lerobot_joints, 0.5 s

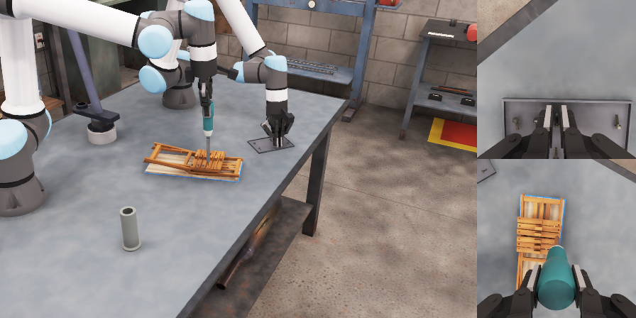R joints 29 6 100 111 90 4, 470 -36 247, 6 4 -100, 43 -90 -1, 34. L joints -1 21 122 152 82 -38, 589 263 30, 16 -13 -98, -61 -80 0, 8. Camera 1077 -1069 772, -38 78 -51, 89 45 3
{"right_j1.pos": 29.1, "right_j2.pos": 6.3, "right_j3.pos": 99.7, "right_j4.pos": 111.1, "right_j5.pos": 89.5, "right_j6.pos": 3.6, "right_grip.pos": 40, "left_j1.pos": -1.0, "left_j2.pos": 20.9, "left_j3.pos": 121.9, "left_j4.pos": 152.4, "left_j5.pos": 82.4, "left_j6.pos": -37.7, "left_grip.pos": 9}

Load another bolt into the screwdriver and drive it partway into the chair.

{"right_j1.pos": 29.1, "right_j2.pos": 6.3, "right_j3.pos": 99.6, "right_j4.pos": 111.0, "right_j5.pos": 89.5, "right_j6.pos": 3.6, "right_grip.pos": 0, "left_j1.pos": -0.9, "left_j2.pos": 21.2, "left_j3.pos": 121.9, "left_j4.pos": 152.7, "left_j5.pos": 82.4, "left_j6.pos": -37.6, "left_grip.pos": 0}
